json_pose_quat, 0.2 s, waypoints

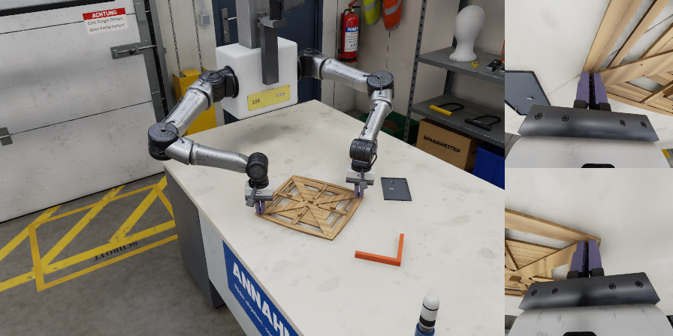R 471 -283 25, 0 1 -100, -58 -82 -1, 5. L 589 66 26, 0 1 -100, -75 -67 0, 5. Base. Camera 1524 -851 896, -77 40 -51, 49 87 -6
{"right": {"position": [0.471, -0.283, 0.025], "rotation": [0.003, -0.953, 0.304, 0.000], "gripper": 0.005}, "left": {"position": [0.589, 0.066, 0.026], "rotation": [0.002, -0.913, 0.409, 0.004], "gripper": 0.005}, "base": [0.000, 0.000, 0.000]}

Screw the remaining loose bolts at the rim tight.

{"right": {"position": [0.467, -0.281, 0.008], "rotation": [0.004, -0.856, 0.518, 0.003], "gripper": 0.000}, "left": {"position": [0.588, 0.066, 0.025], "rotation": [0.003, -0.784, 0.621, 0.003], "gripper": 0.006}}
